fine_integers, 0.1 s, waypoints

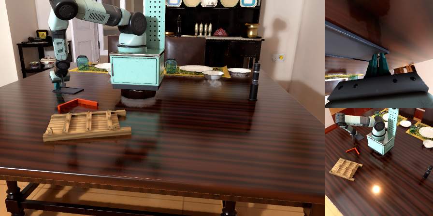R 20 -468 26, -45 -46 -77, 71 -70 0, 8. Camera 1436 313 429, -94 -12 -33, -13 99 1
1983,-46847,2608,25177,10495,-9156,834

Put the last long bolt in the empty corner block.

1977,-46850,2408,25123,10564,-9111,917
